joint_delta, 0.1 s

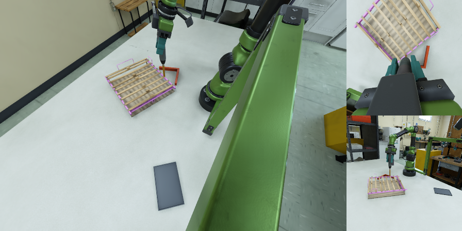R joints -22 -12 -20 125 -9 61 -55, 314 30 216, 24 17 -96, 59 -81 0, 34. Camera 12 444 528, 23 -41 -88, -87 -49 0

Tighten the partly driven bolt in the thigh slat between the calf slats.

R501497501488492518498466
